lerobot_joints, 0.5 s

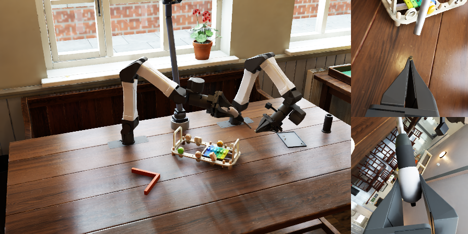R joints 52 3 121 -27 90 39, 349 119 220, 61 79 -12, -57 53 63, 34. L joints -26 16 116 72 48 65, 327 271 89, 2 -73 -69, -99 -12 10, 2. Camera 1708 -642 952, -84 30 -44, 34 94 -1
{"right_j1.pos": 52.3, "right_j2.pos": 2.7, "right_j3.pos": 120.8, "right_j4.pos": -26.5, "right_j5.pos": 90.0, "right_j6.pos": 39.2, "right_grip.pos": 45, "left_j1.pos": -25.8, "left_j2.pos": 15.8, "left_j3.pos": 115.7, "left_j4.pos": 72.3, "left_j5.pos": 48.5, "left_j6.pos": 64.6, "left_grip.pos": 3}

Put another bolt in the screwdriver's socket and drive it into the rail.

{"right_j1.pos": 52.4, "right_j2.pos": 2.8, "right_j3.pos": 120.8, "right_j4.pos": -26.7, "right_j5.pos": 90.0, "right_j6.pos": 39.2, "right_grip.pos": 32, "left_j1.pos": -23.0, "left_j2.pos": 14.4, "left_j3.pos": 115.7, "left_j4.pos": 73.2, "left_j5.pos": 46.1, "left_j6.pos": 64.9, "left_grip.pos": 0}
